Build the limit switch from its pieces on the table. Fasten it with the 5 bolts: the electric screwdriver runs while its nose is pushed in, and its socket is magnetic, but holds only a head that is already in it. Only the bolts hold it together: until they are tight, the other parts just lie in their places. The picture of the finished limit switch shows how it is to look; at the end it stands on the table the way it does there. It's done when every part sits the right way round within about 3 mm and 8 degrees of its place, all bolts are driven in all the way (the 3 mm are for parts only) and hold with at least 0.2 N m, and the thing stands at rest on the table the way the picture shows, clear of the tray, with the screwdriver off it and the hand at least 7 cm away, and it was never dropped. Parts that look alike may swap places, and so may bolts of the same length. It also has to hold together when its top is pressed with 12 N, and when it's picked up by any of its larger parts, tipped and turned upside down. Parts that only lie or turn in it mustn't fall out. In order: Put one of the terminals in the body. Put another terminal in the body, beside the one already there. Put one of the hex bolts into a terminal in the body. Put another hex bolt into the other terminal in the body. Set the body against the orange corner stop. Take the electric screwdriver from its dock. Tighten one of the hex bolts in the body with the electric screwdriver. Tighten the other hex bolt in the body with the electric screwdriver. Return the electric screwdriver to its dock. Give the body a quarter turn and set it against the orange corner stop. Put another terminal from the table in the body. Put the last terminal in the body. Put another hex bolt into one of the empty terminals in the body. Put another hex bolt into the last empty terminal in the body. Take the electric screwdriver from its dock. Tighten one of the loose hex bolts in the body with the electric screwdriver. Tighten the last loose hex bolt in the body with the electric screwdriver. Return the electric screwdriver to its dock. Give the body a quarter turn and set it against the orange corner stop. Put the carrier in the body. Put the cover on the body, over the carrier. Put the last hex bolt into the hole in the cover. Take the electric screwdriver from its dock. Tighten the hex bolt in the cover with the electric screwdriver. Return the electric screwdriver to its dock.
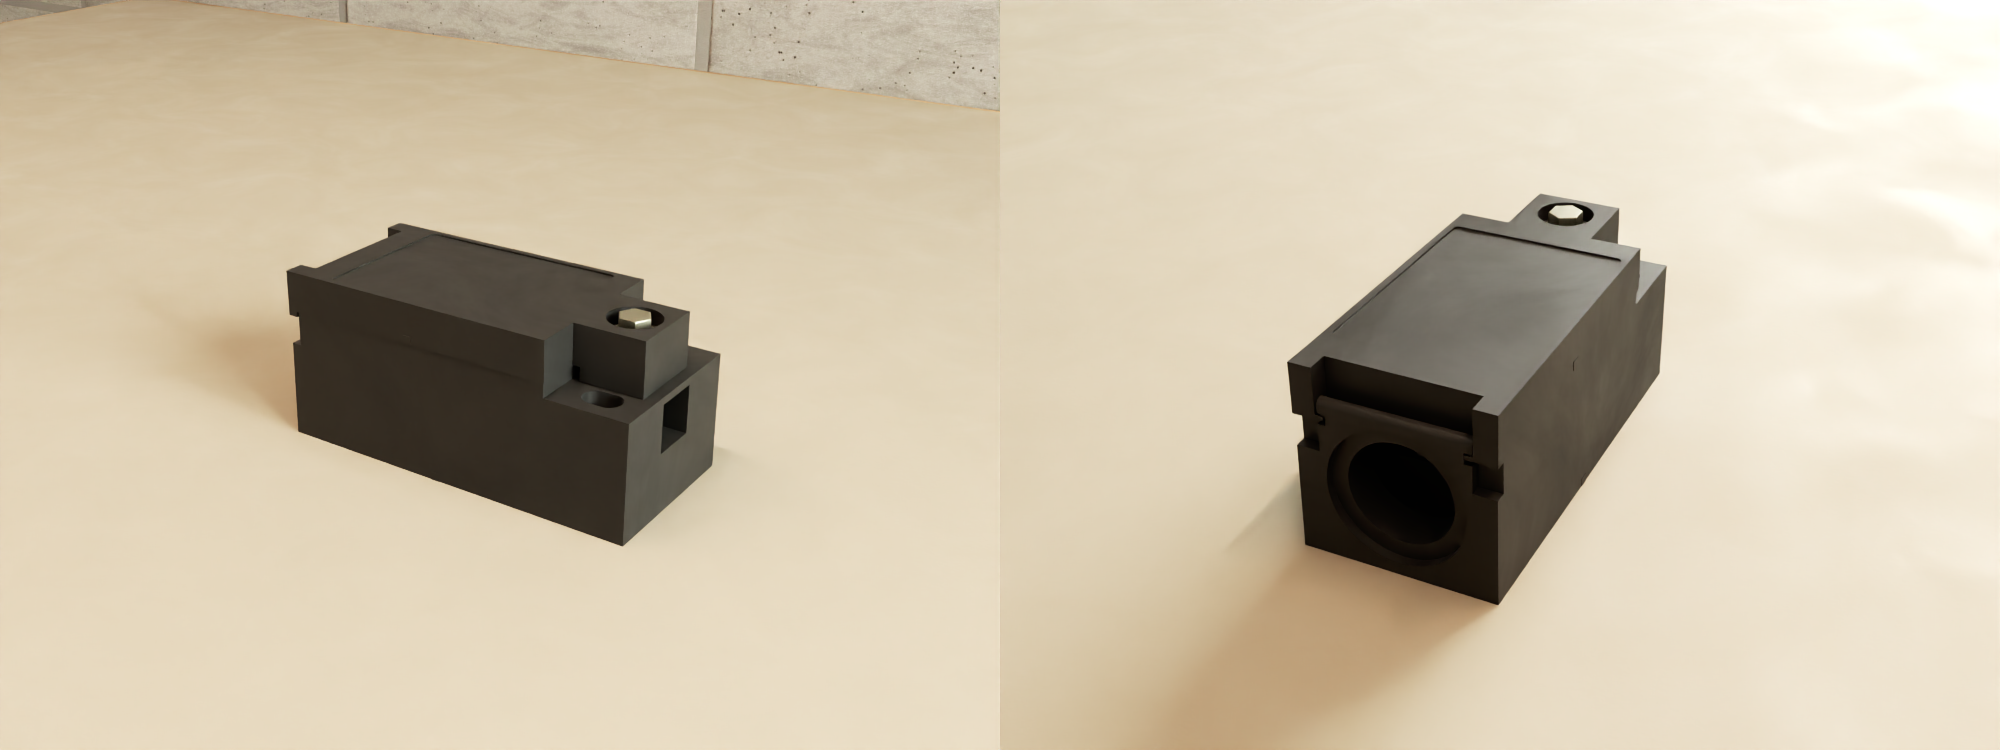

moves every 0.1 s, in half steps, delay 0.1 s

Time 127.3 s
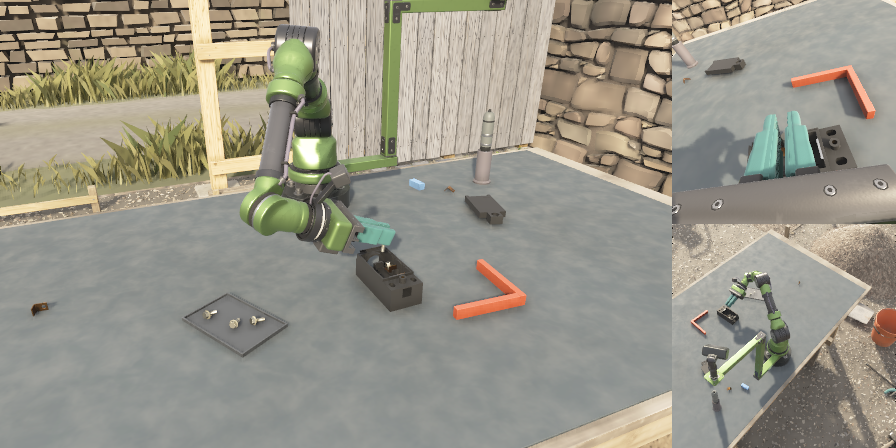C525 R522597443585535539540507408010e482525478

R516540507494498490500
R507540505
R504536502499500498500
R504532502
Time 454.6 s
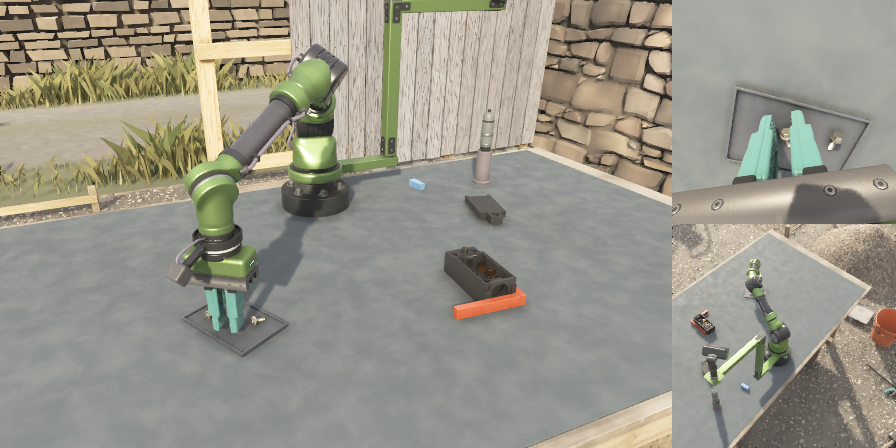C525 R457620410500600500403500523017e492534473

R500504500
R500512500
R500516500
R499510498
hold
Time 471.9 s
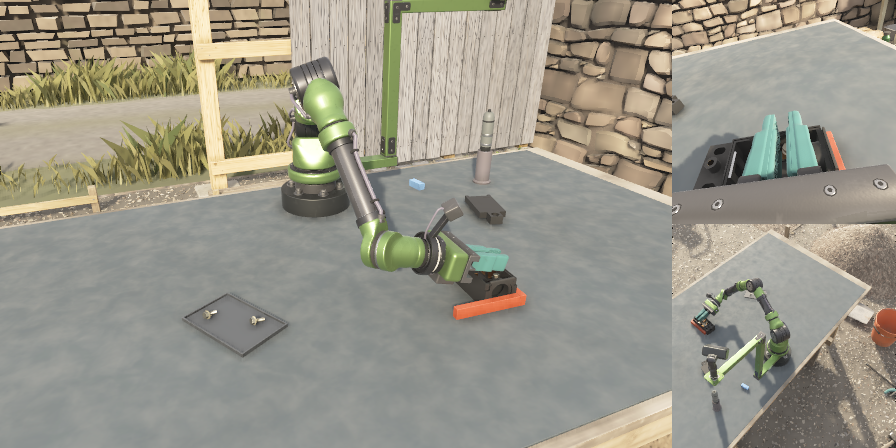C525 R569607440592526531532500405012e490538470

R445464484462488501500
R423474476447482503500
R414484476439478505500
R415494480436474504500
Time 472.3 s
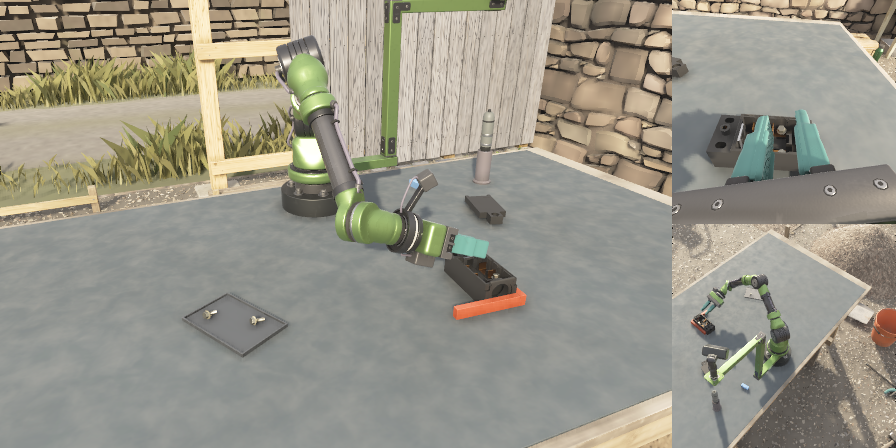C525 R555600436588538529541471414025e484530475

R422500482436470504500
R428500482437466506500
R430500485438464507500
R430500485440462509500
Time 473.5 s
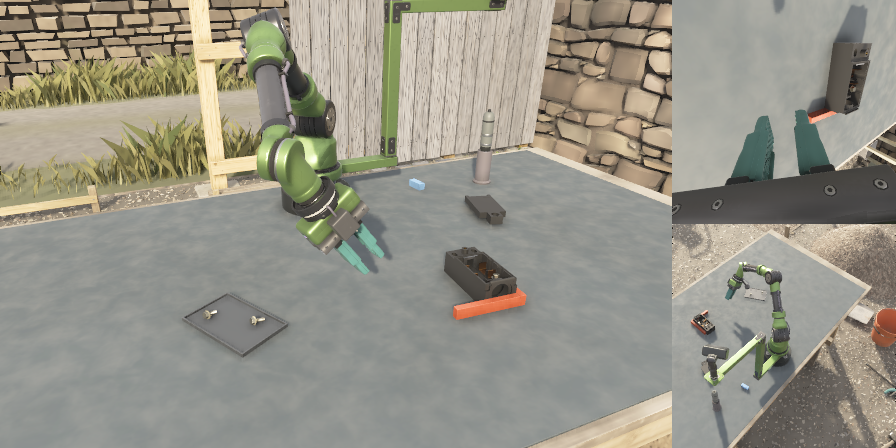C525 R511601426554582518567445550025e468520484

R439508483460442515500
R437508485463442515500
R437508485466440515500
R435508484469438516500
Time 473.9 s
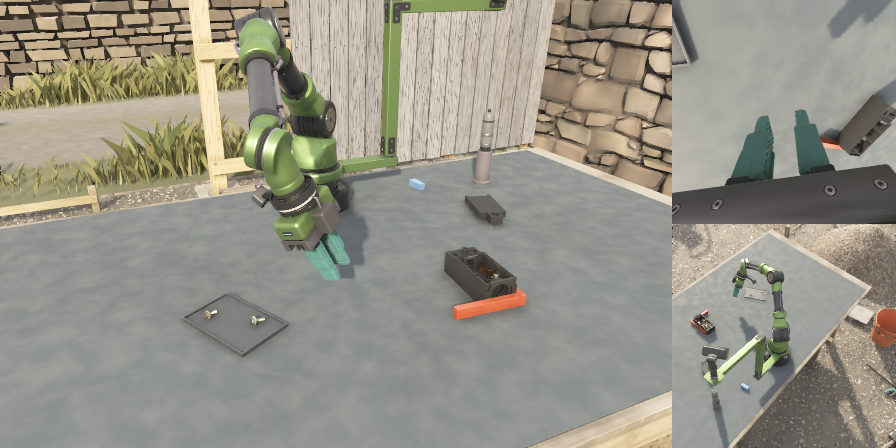C525 R497603422538592513541471587025e466519486

R432510484471436519500
R427512485474436519500
R425514482477436519500
R424518481480436520500
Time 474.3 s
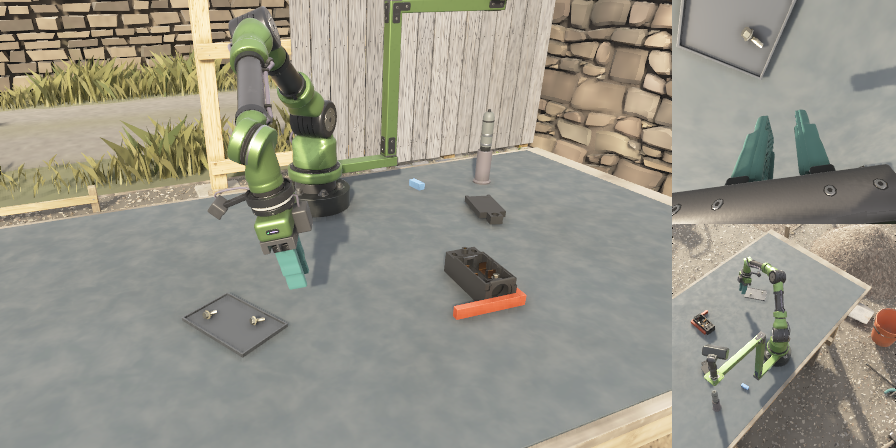C525 R482605419521598507497494600025e463519486

R425524479484440518500
R431528483489446517500
R443530485492458515500
R458534491495468512500
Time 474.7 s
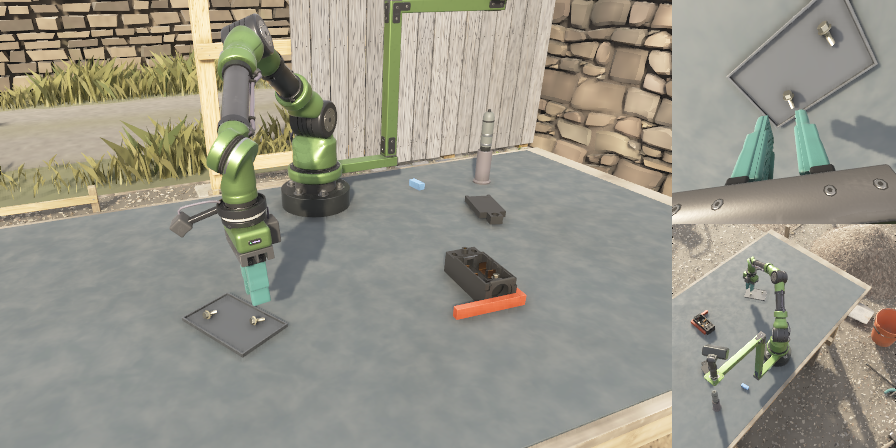C525 R466610415506600502456501590025e460522485

R475532495496480508500
R490528498498488504500
R497516500
hold
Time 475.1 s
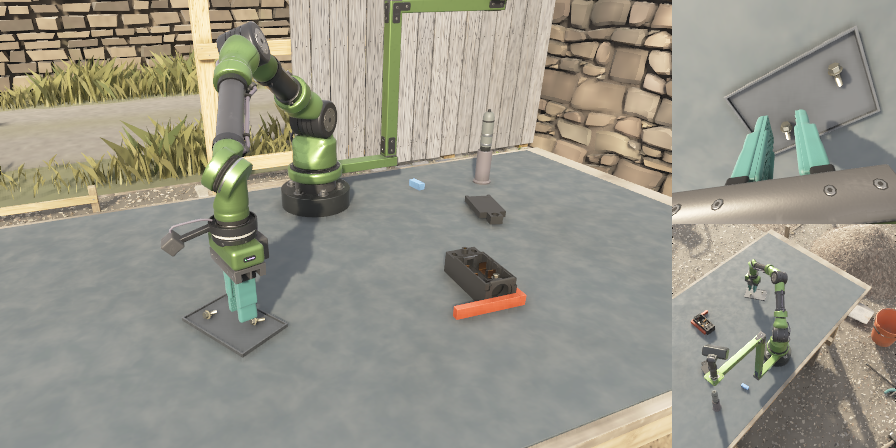C525 R462617414500600500443500582025e458525484

R501500502
hold
hold
hold
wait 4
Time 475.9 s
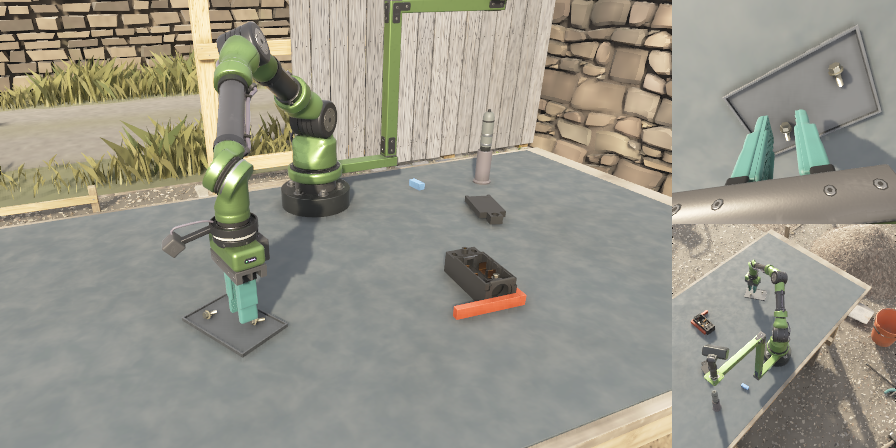C525 R462617414500600500444500583025e458525484

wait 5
R500500500500500500492
R499508498e493506498
R500518497500502500500
R502524499
R502522499
R500514500
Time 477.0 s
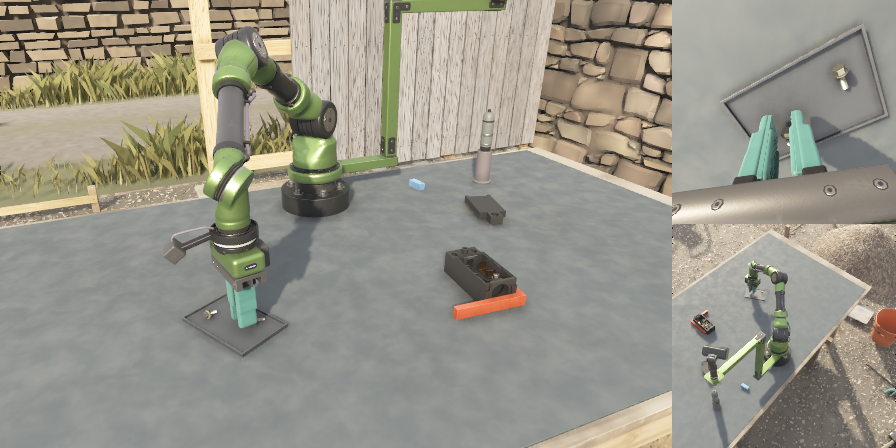C525 R462620413500600500445500583017e457527483

R500506500
hold
R500500500498500501483
hold
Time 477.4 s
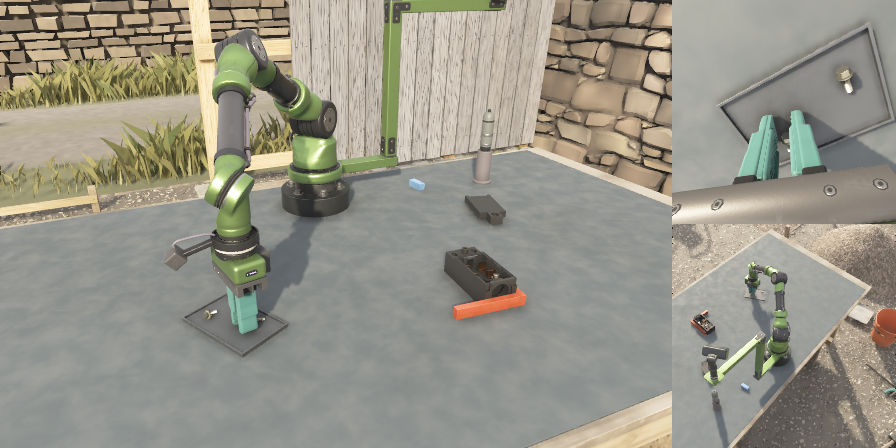C525 R462622413500600500444500583017e457528482

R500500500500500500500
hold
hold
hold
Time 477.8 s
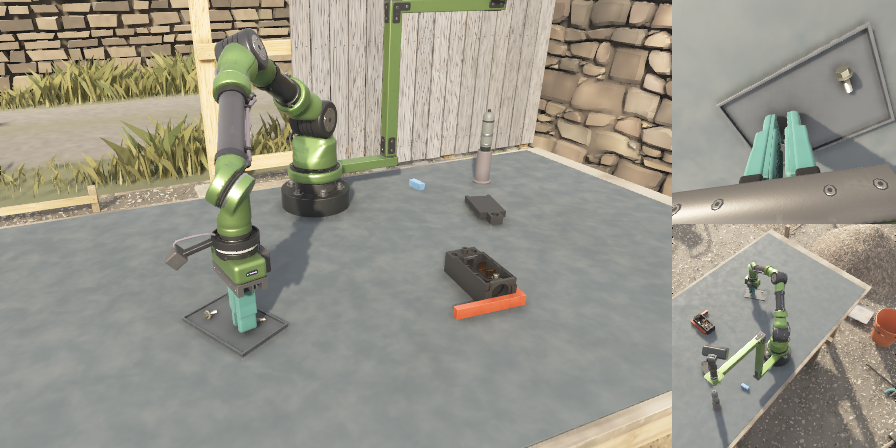C525 R462622413500600500444500583010e457528482

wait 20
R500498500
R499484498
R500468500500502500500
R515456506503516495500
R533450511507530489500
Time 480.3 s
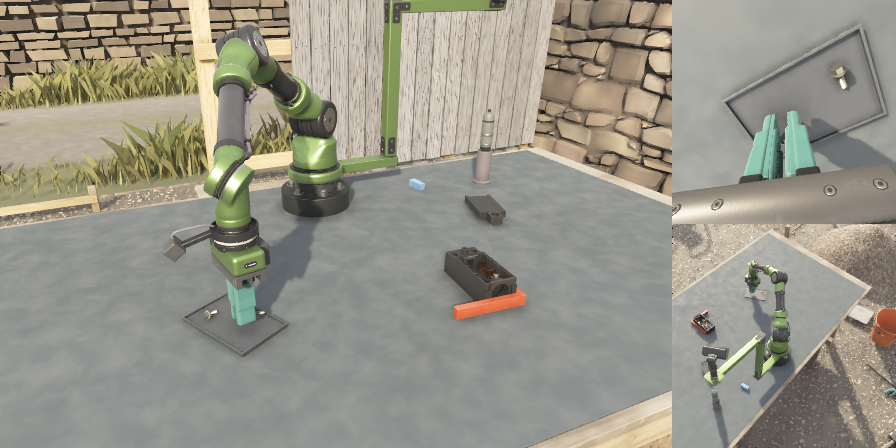C525 R462617413500600500446500584011e458526483

R558452519510546484500
R577460524512560480500
R582468526516566479500
R577476527522566479500
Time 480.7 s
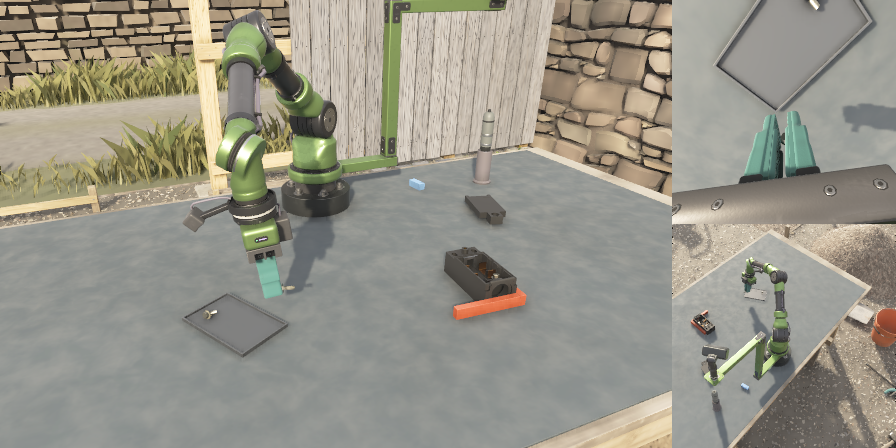C525 R476608418514599504481498598010e461521486

R572480523525566479500
R569482520527566480500
R568484521529564481500
R568486521533562483500
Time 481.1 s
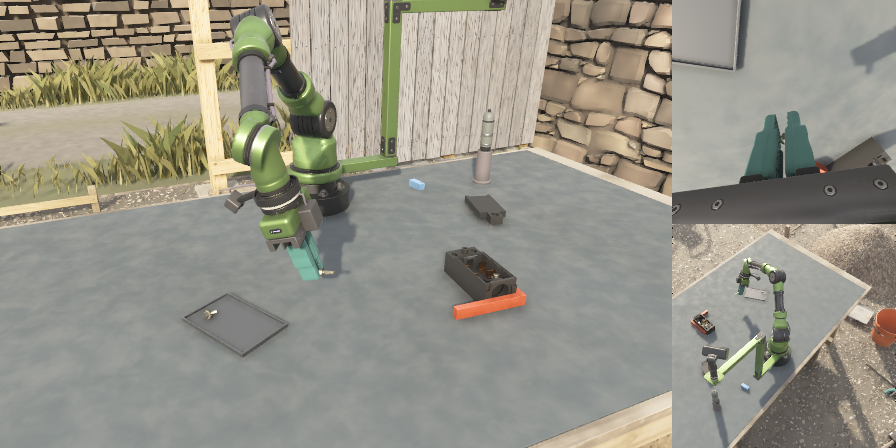C525 R491603423533594511528479594010e464518487

R564488520537560485500
R562488518540560485500e505502496
R564490520541560487500
R561492519544558487500
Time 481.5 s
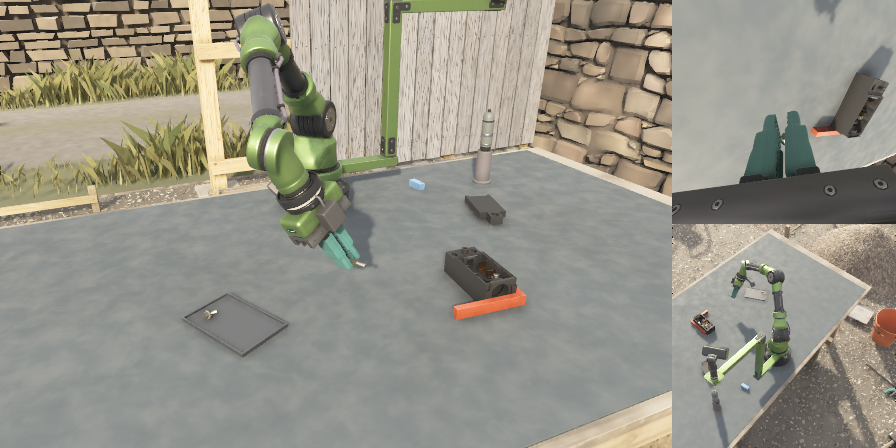C525 R505601427549585517561452563010e466518487

R559492521547554487500
R559490521549552487500
R559490521552550490500
R561490522555548491500
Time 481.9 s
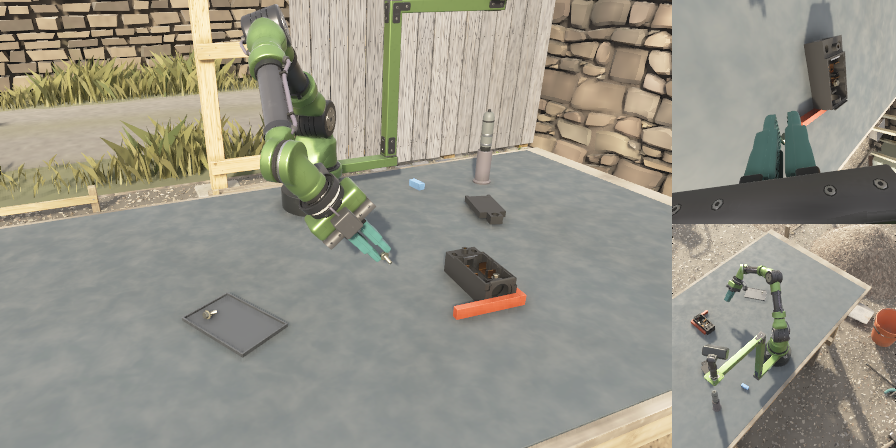C525 R518599431565573522572432513010e468518486

R563490523555546491500
R563490523556544492500
R565490521560540494500
R568492521562538493500
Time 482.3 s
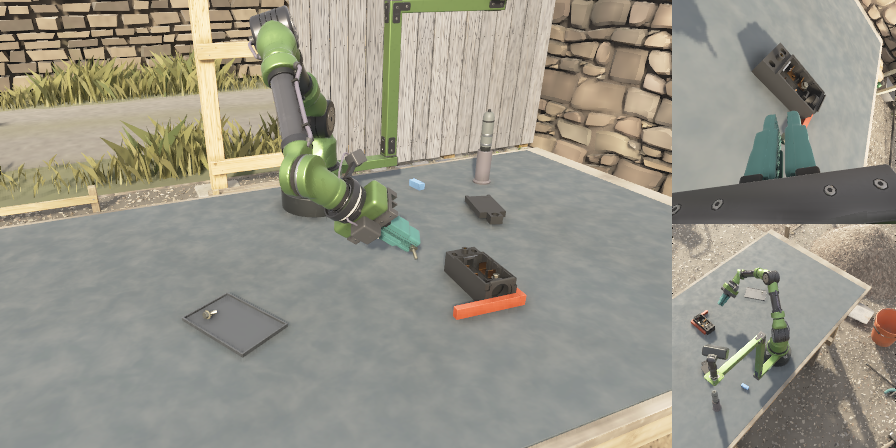C525 R532597436577558526564434460010e472519484

R572494520565536493500
R576496522565532493500
R580500524564528496500
R580502524563526497500
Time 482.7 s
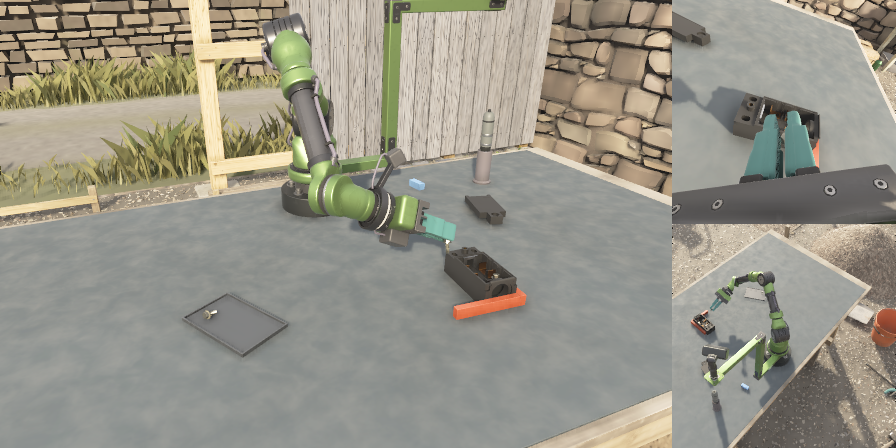C525 R548596441586541529546461420010e478521481

R576508522557520496500
R566516520546514495500
R546526514534510497500
R526534509523508499500
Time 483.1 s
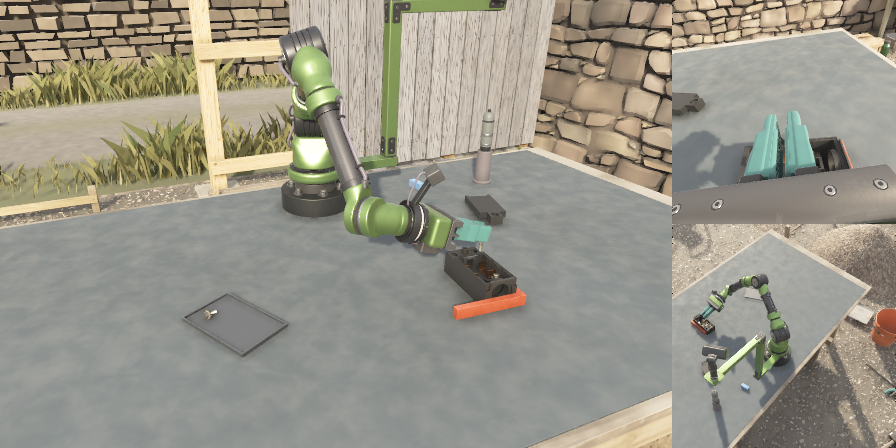C525 R564598446591527531533495406010e485526477

R514540504512504498500
R506540500
R503534500
R503528500
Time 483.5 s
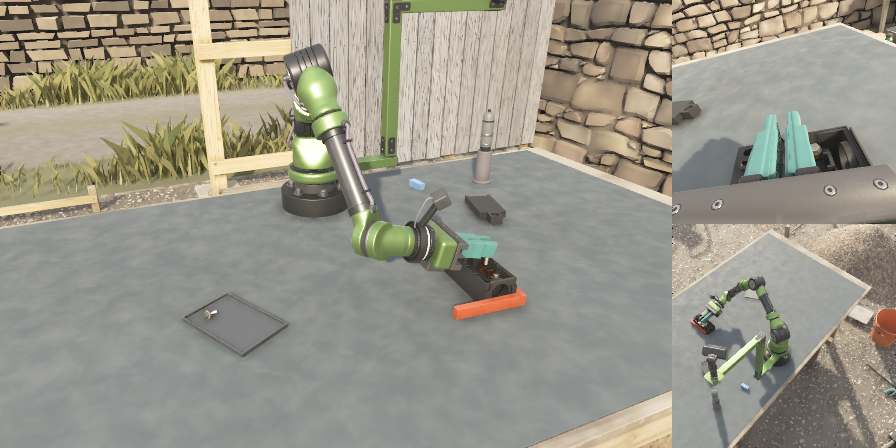C525 R566605447592523531531503405010e487533473

hold
R500506500
hold
hold
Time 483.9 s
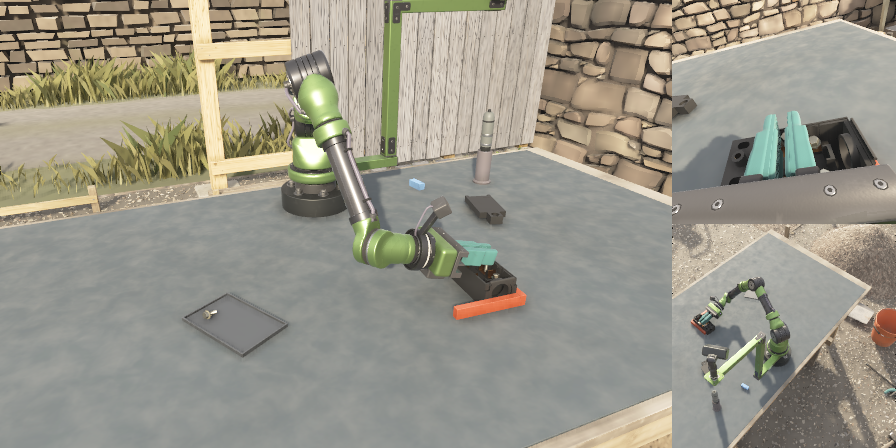C525 R567609447592524531531502405010e488536472

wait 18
R501502502
R501504502
R503504500
R503504500
R503504500
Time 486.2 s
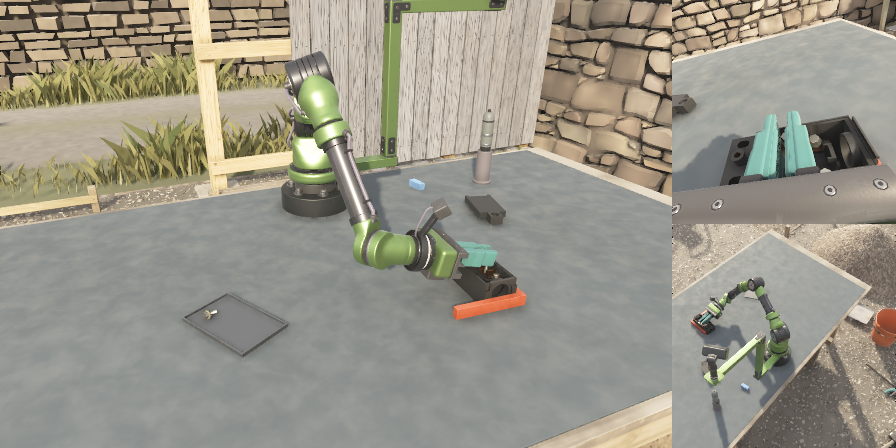C525 R567610447592524531531502405010e488536471

R500504500
R500506500
R498506501
hold
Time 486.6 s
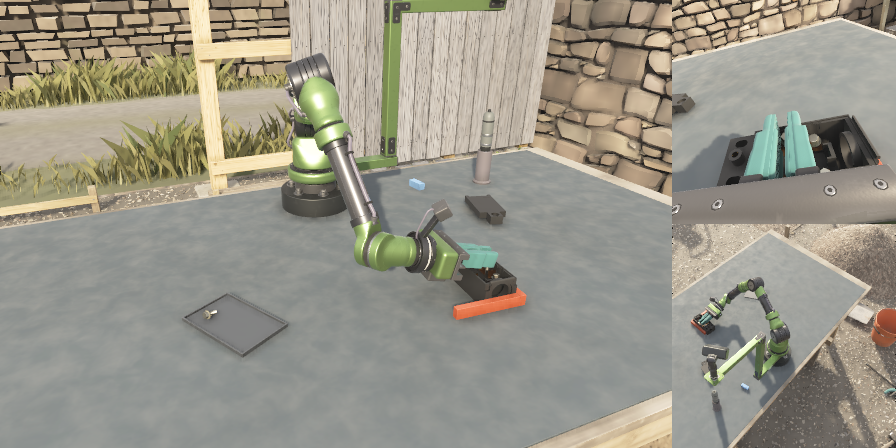C525 R567610447592523531531502405010e488537471

R498506501500500503500
hold
hold
hold
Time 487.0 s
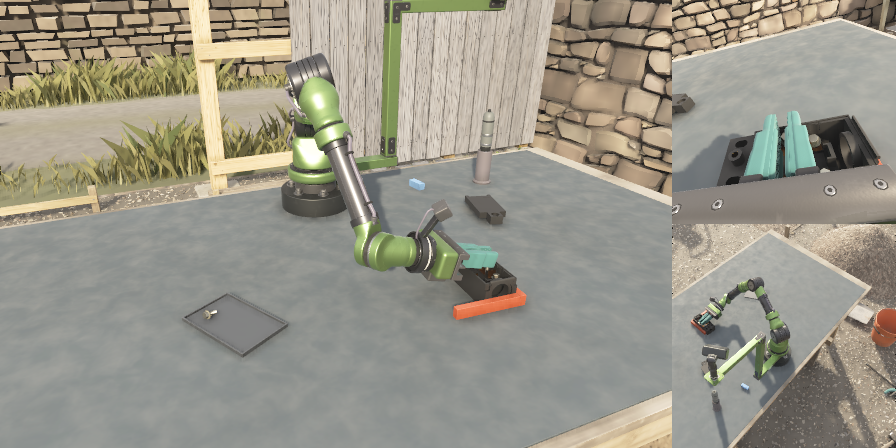C525 R567611447592523531531502405010e488537471

hold
R497506503
R496506501
hold
R500500497
R502500496
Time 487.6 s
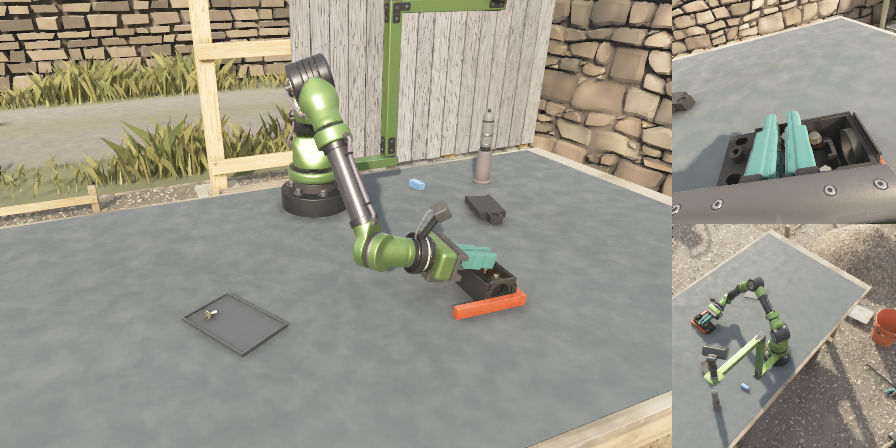C525 R567611447592524531531502405010e488537471

R503500497
R503500500
R503500503
hold
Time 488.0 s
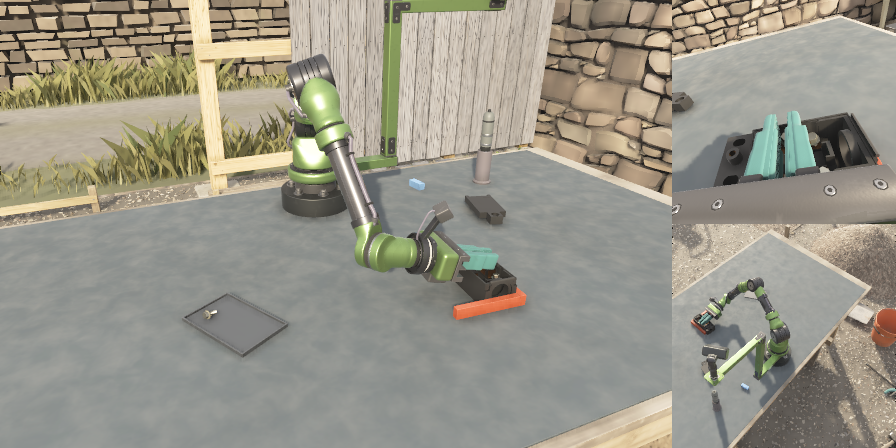C525 R567611447592524531531502405010e488537471

R501498504
R498498504
hold
R499500498
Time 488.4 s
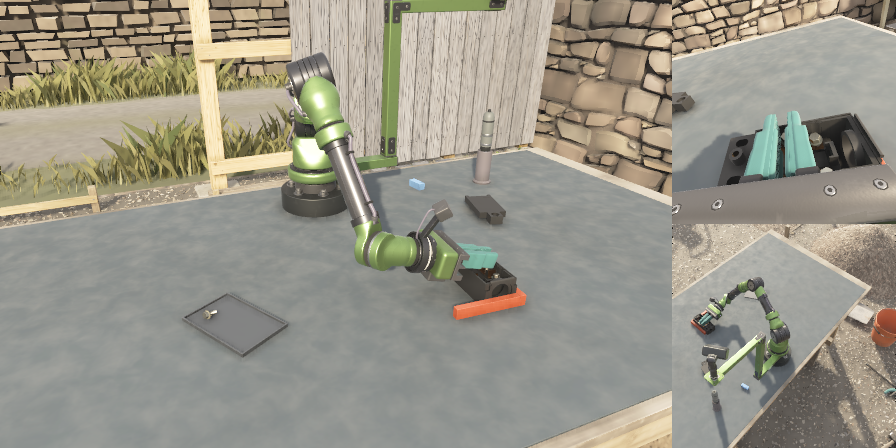C525 R567611447592524531531502405010e488537471

hold
R502500499
hold
hold
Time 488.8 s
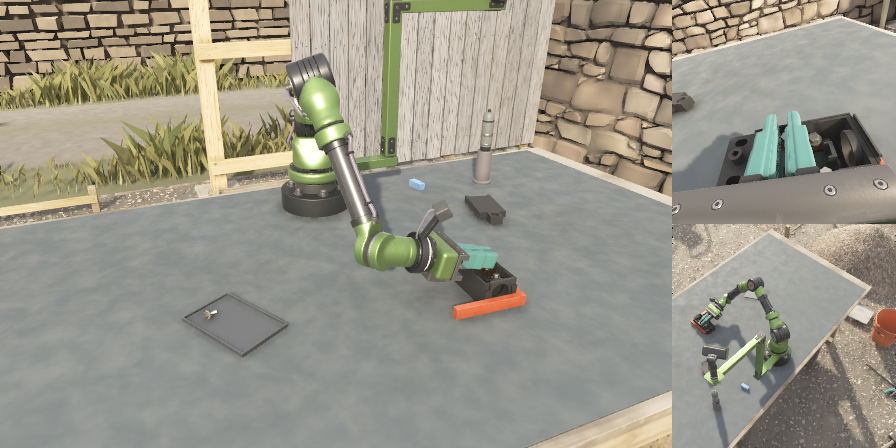C525 R567611447592524531531502405010e488537471

hold
hold
hold
R500502500
R499502498500500500514
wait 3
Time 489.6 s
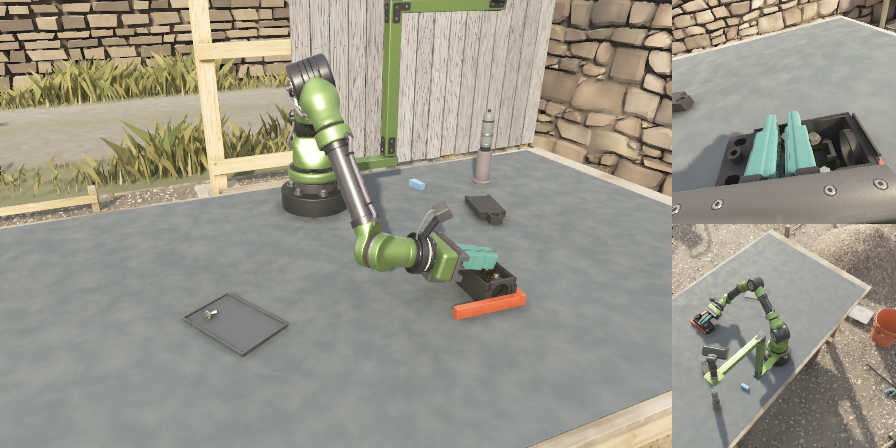C525 R567611447592524531531502405010e488537471

R500500500500500500494
hold
hold
hold
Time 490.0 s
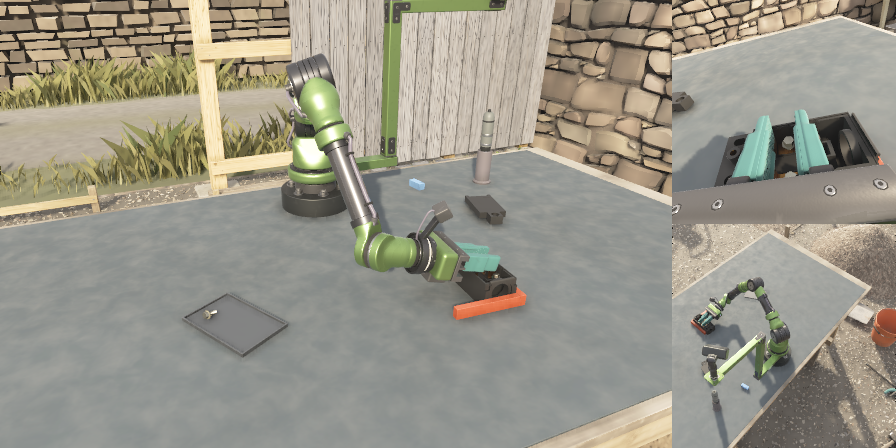C525 R567611447592524531531502405024e488537471

hold
hold
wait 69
R497490500
R494474500
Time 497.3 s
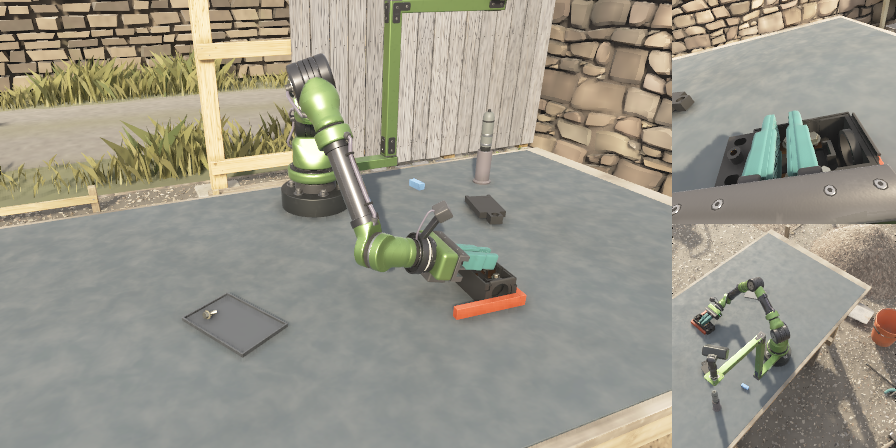C525 R567611447592524531531502405012e488537471

R495458507
R498448520497498503540
R505446543495498507540
R514450567492496509540
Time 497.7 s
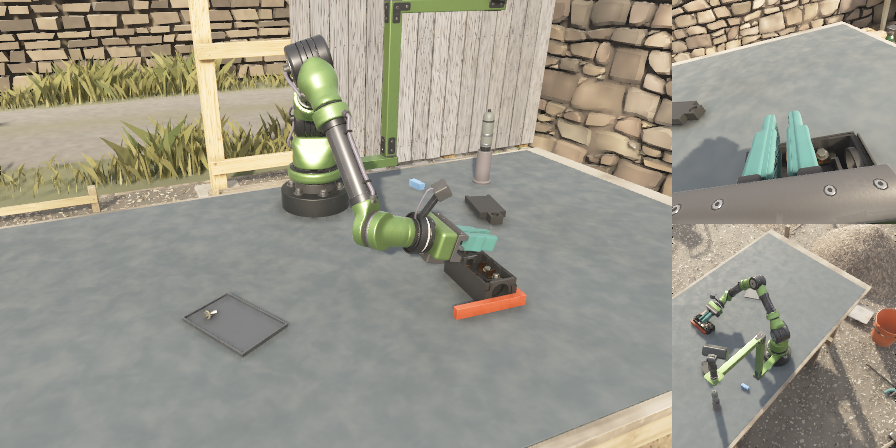C525 R566602450592526531531501405012e487530475

R521452584492494512540
R522454591490494513540
R523460593489494515529
R525468592489494515500
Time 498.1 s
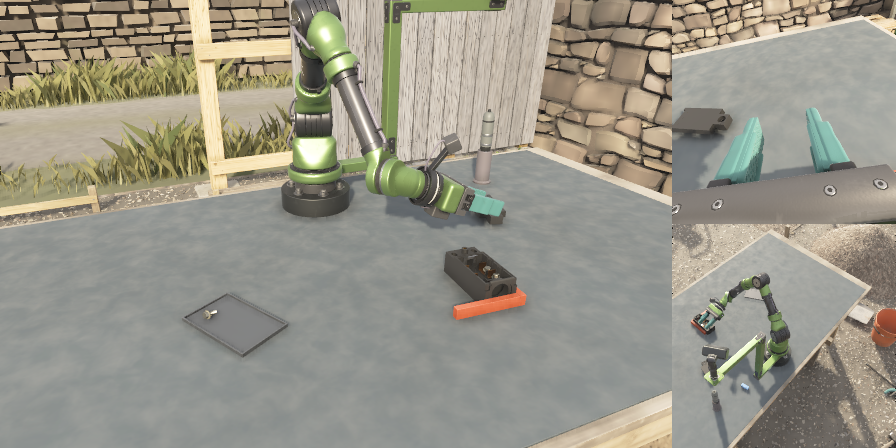C525 R571592468588537531535498406052e490513489

R525470592489492515500
R523470593487490516500
R524472594489490517500
R523474596489490517500
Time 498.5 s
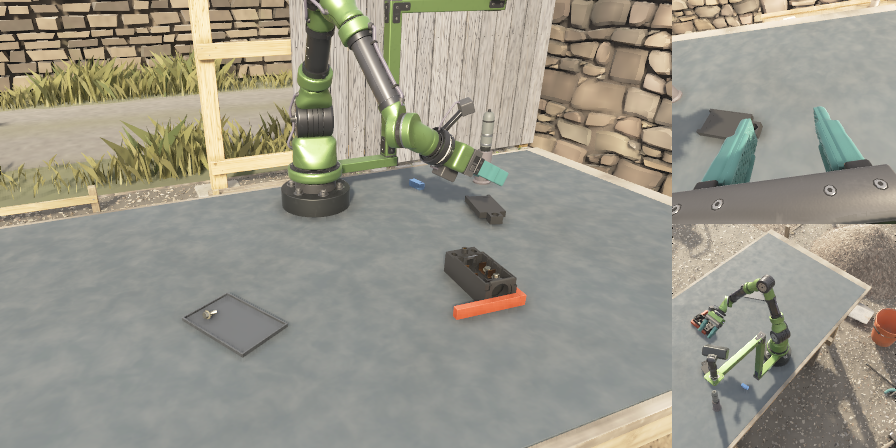C525 R576585488581550532540494409060e494501507

R523474596487490519500
R524474594487490519500
R526474596489488517500
R527476597490488519500
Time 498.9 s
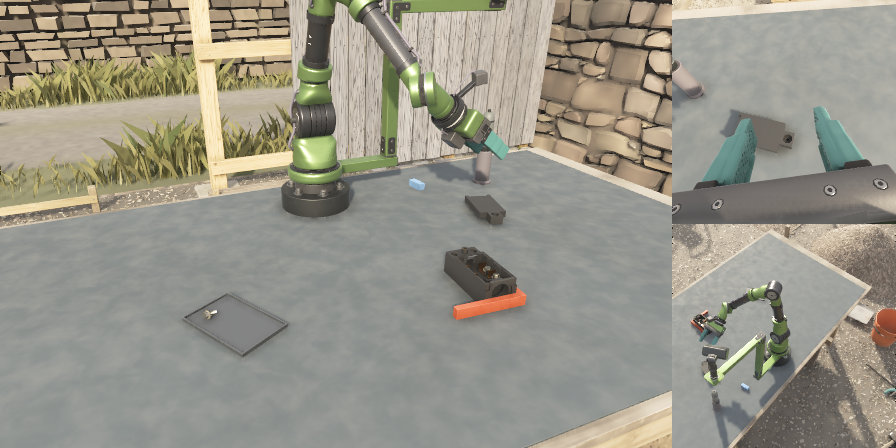C525 R581579509571563532548491413060e494494526

R527476597490488519500
R527478597490488519500
R526478596491488518500
R525478599491486518500
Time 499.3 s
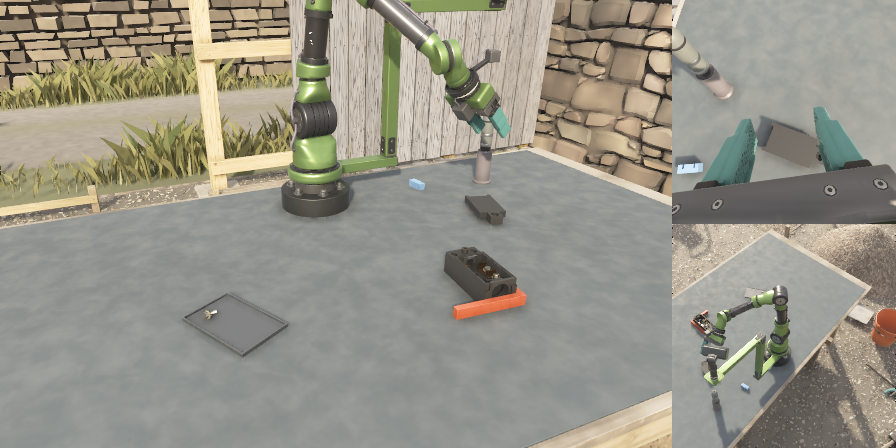C525 R587575530558575533557492418060e492493537

R523476598491488518500
R520478595493488516500
R522480594494488515500
R525484592496490514500
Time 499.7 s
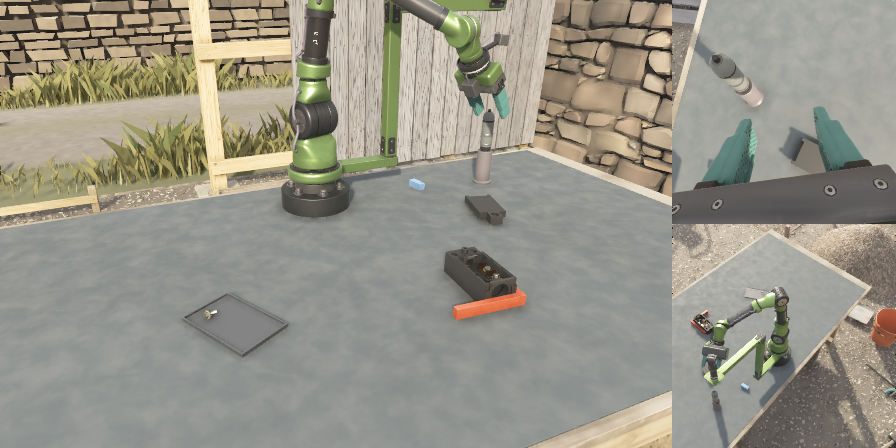C525 R592570551544583532566494425060e493493539

R526488593496492514500
R526492593495492512500
R524506587495492509500
R519522573498492507500
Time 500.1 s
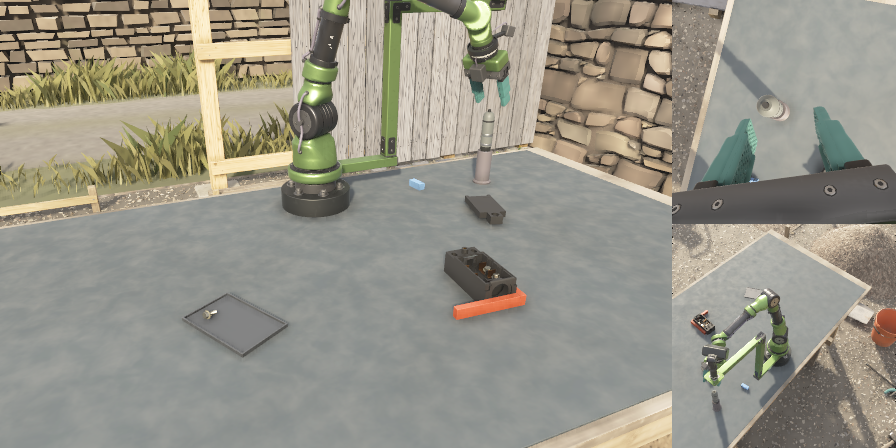C525 R597567572534589532571498430060e504495534

R513540547500496506500
R505552519
R500560503e525512487
R500558497
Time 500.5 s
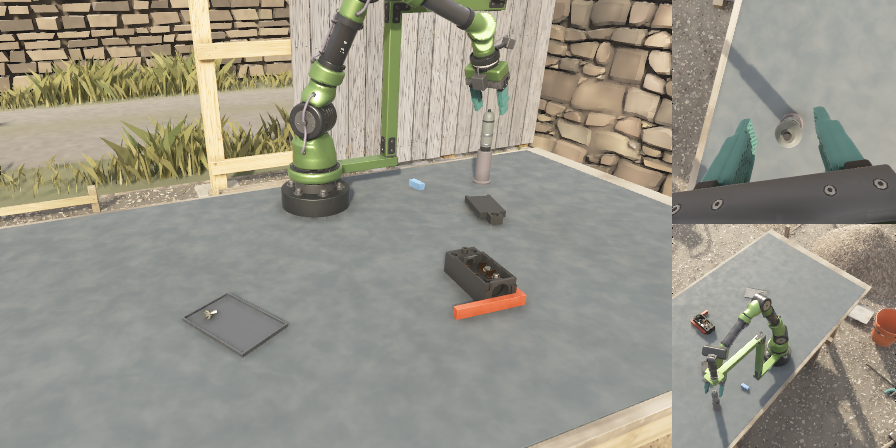C525 R599577580530590532573500431060e514498534

R500548497
R501536502
R501520502
hold
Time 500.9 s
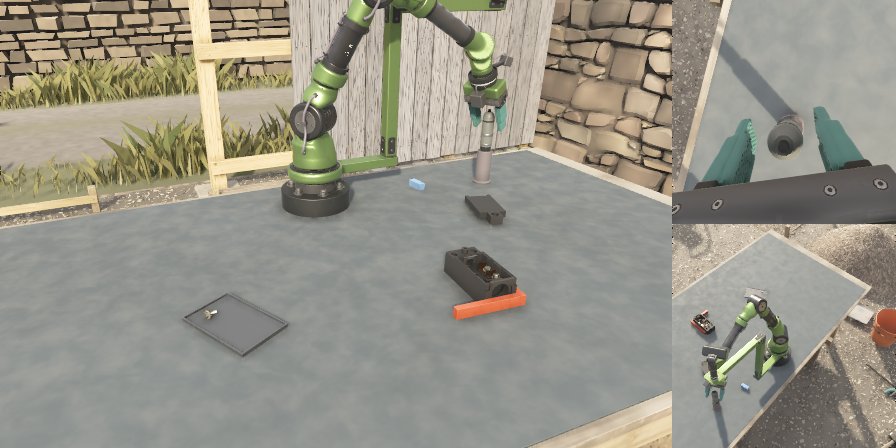C525 R600586580530590532573500431060e519500532

hold
hold
R500500500
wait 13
R500500500500500500460
R500500500500500500460
R500500500500500500460
hold
hold
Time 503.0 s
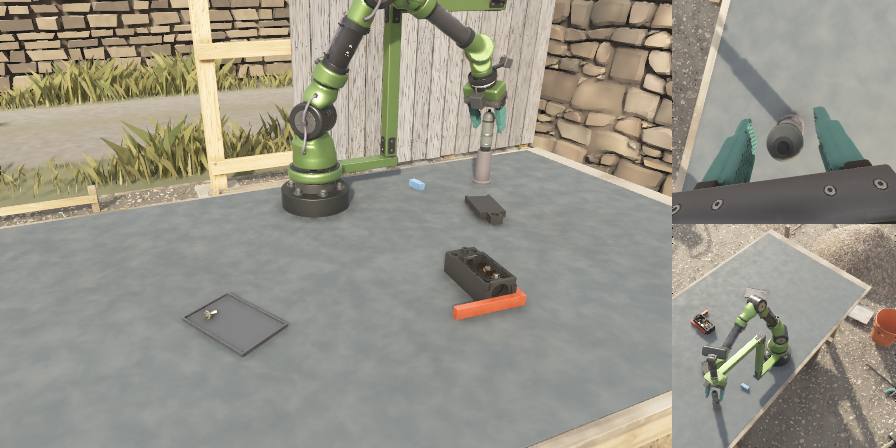C525 R600587580530590532573500431056e519501531

R500500500500500500460
R500500500500500500466
hold
hold
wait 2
